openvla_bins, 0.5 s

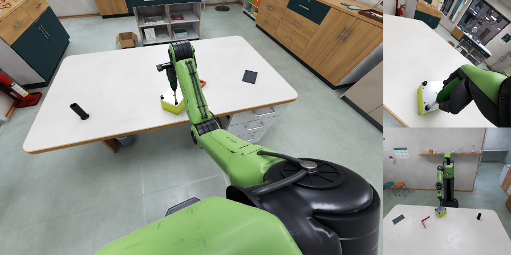R -87 -217 676, 1 55 83, -39 -77 51, 28, tips 16 22 125, 24 65 125, 7 65 125, -10 43 56. Base. Head -22 56. Camera 1435, 0 -56 -83

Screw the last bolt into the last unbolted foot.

128 125 124 128 128 128 35 128 128 128 128 128 128 128 128 128 128 128 128 128 128 128 128 128
